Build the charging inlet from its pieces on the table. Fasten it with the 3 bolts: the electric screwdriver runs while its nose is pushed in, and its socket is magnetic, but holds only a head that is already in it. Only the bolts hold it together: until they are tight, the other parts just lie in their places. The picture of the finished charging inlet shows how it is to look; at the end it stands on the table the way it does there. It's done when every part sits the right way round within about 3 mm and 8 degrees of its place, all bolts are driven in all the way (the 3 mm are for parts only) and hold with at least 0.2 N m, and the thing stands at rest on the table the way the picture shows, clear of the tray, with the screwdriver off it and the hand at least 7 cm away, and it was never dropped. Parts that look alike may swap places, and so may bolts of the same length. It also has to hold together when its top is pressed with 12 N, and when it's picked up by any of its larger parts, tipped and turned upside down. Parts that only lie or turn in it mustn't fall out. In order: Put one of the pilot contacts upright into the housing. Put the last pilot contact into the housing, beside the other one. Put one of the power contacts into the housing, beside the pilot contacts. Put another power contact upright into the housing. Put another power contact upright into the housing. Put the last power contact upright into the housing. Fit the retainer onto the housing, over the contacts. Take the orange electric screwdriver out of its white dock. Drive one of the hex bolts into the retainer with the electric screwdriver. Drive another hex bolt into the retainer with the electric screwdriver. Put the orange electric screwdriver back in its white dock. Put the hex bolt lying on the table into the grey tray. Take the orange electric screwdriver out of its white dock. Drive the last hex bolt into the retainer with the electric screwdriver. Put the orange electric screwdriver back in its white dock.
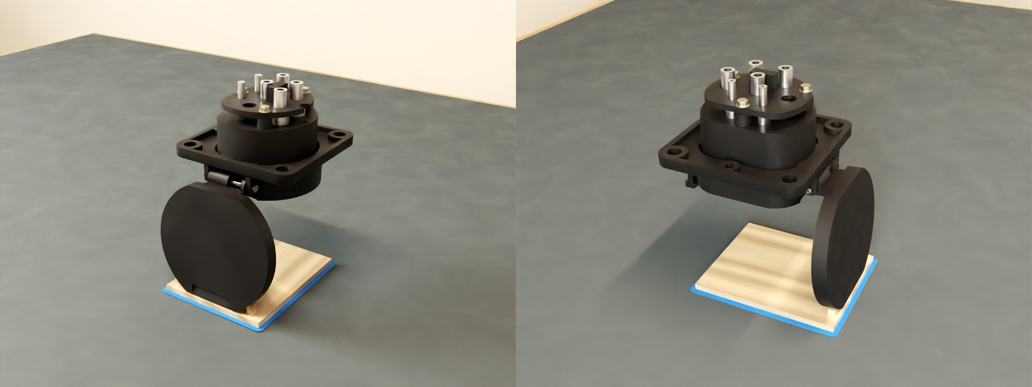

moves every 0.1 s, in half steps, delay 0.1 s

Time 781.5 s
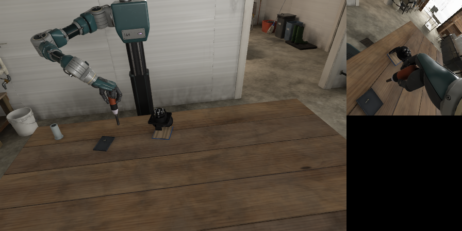C534 R413630478502600501598498520026t515526624i523567625m506567625r490543556l478542551e332566525

R432564495500514500500
R434556497500512500500
R440548498500510500500e482508522
R452536499500508500500
R468522499
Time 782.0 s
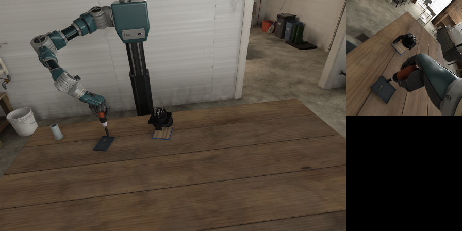C534 R396645476502600501599498510026t515526624i523567625m506567625r490543556l478542551e327570532

R482510500
R494504501
R500498502
hold
hold
hold
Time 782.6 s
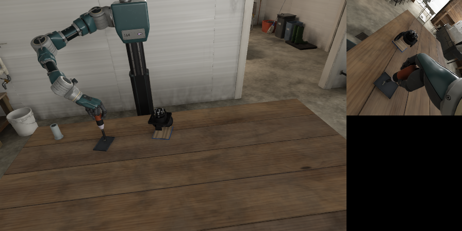C534 R393647476502600501600498509026t515526624i523567625m506567625r490543556l478542551e326571533

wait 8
Rt502529490
hold
hold
hold
hold
hold
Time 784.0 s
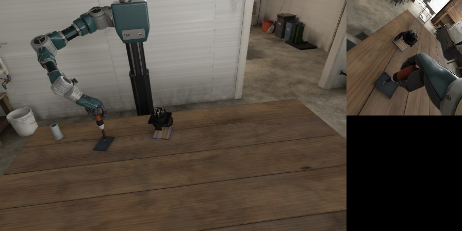C534 R393647476502600501600498509026t514526624i523567625m506567625r490543556l478542551e326571533

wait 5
R502498504
R499500506
R497504510498502500500m500484493
R497508512
R497508512
R499504508
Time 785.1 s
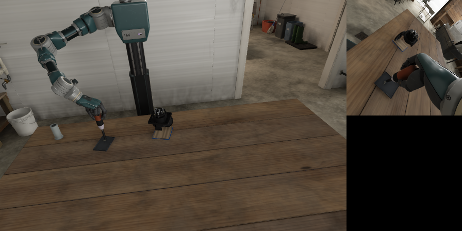C534 R392649477502600501600498508026t514526624i523567625m506567625r490543556l478542551e325571534

R500502504t503530489
hold
hold
hold
hold
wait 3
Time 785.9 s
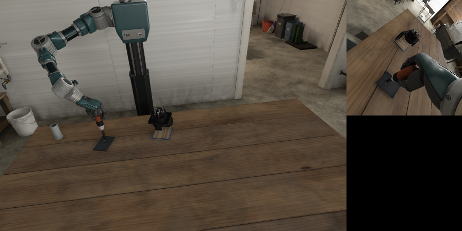C534 R392649478502600501600498508026t514526624i523567625m506567625r490543556l478542551e325571535

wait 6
Rt504530489
hold
hold
hold
R500498502
R500500502
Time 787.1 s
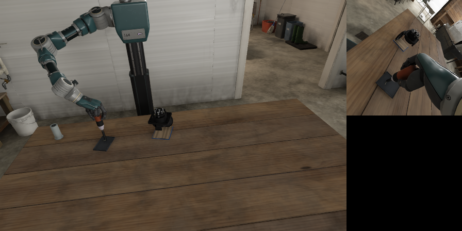C534 R392650478502600501600498508026t515526624i523567625m506567625r490543556l478542551e325571535

R502500502t502530489
R504500502
hold
R502500502
R502502502
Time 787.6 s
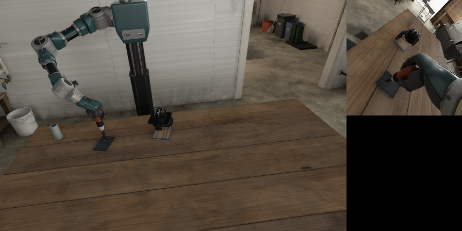C534 R392650477502600501600498508026t515526624i523567625m506567625r490543556l478542551e325572534

R502502502
R502500502
R502496502
hold
hold
hold
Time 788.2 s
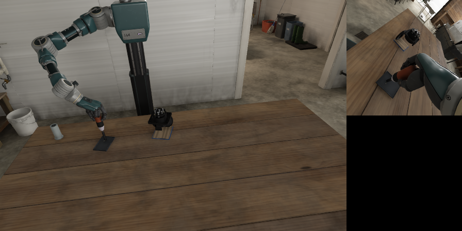C534 R392651477502600501600498508026t515526624i523567625m506567625r490543556l478542551e326572534

hold
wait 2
R500496502500494500500
R498498500498488500500
R499498494498480500500
R497498492500472500500
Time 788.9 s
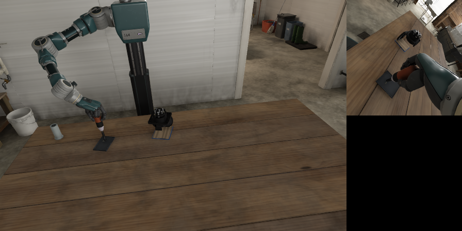C534 R391651477503600500599497517026t515526624i523567625m506567625r490543556l478542551e327573533

R495498489500466502500m500485494
R493498489500462502500
R493498489500462500500
R493500489500464500500
R493500489500464502500
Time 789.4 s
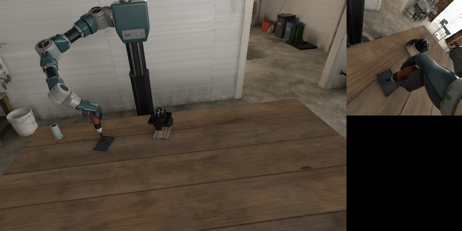C534 R389651473503600501588497548026t515526624i524567625m506567625r490543556l478542551e335575526

R493500489500462502500
R493500489498462502500e539498468
R493500489498462502500
R491500489500464502500
R493500489500464500500
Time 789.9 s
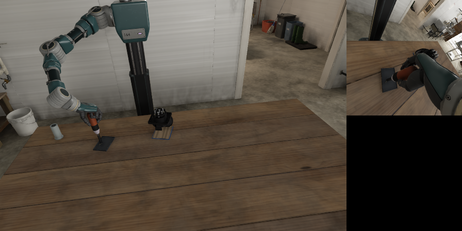C534 R387651470502600501566498575026t515526624i524566625m506567625r490543556l478542551e345575518

R493500489500462500500
R493500489500462502500
R493500489498466502500
R493500489498470502500
R489500493498480502500
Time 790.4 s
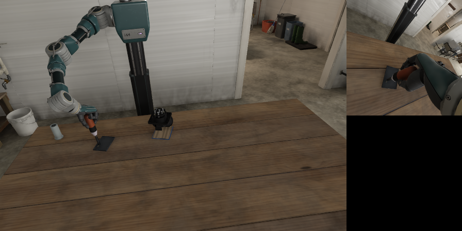C534 R385651466502600502539497592026t515526624i524566625m506566625r490543556l478542551e355575513

R488500497
R488500501500506502500
R488498503500516502500
R492498503498526500500
R498500504498532500500e477498510
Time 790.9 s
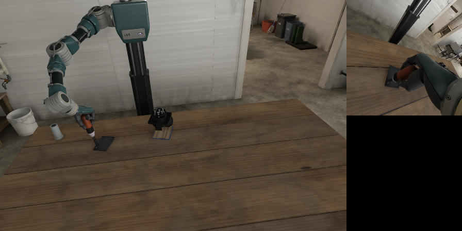C534 R381651466502600502545498589026t515526624i524566625m506567625r490543556l478542551e353575513

R500498504500532502500
R502496502500528502500
R504490500500520500500
R508484503498512500500
R510478503
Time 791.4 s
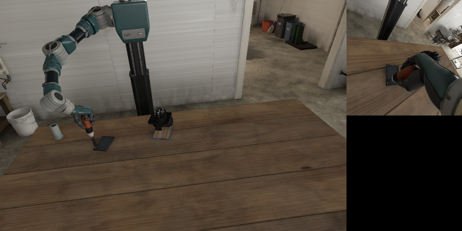C534 R382650465502600501564498577026t514526624i524566625m506567625r490543556l478542551e347574516

R514476505
R514480503
R510486501
R506490501
R504494502
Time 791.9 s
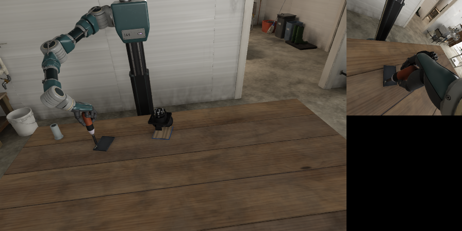C534 R384646465501600501564498577026t514526624i524566625m506567625r490543556l478542551e346573516

hold
hold
Rt504530489
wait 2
Rt503530489
hold
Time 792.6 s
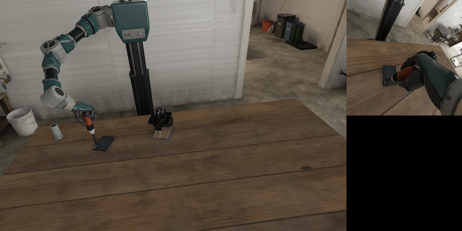C534 R384646465501600501564498577026t515526624i524566625m506567625r490543556l478542551e346573516

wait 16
R503496506
R507498511496498504500t502530489
R512498519489496509500
R521498532482496516500
R528500543476494520500
R531504547472494521500i498486496e466482519
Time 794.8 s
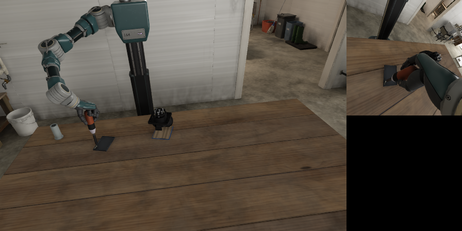C534 R386647470493599492561511578026t515526624i524566625m506567625r490543556l478542551e340571520

R531508549472494521500t503530489
R531514549472492521500
R529518549470492521500
R527520549470492521500
R525522551470492521500
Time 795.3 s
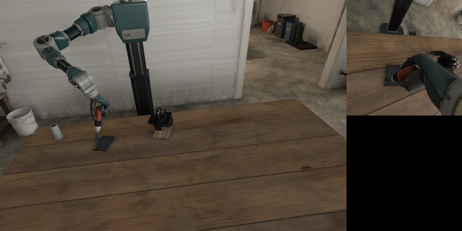C534 R393651481475590464551544574026t515526624i524567625m506567625r490543556l478542551e335569523

R523526551468492521500
R519530548468494519500
R518532546468494519500
R518534544468492519500
R516538542468492519500
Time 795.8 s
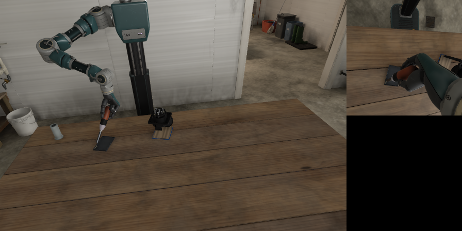C534 R398658492463570439536571560026t515526624i524567625m506567625r490543556l478542551e339576523

R512540539468492519500e535544493
R508544537466492519500
R507544533466492519500
R503544526468494517500
R502542520475494514500
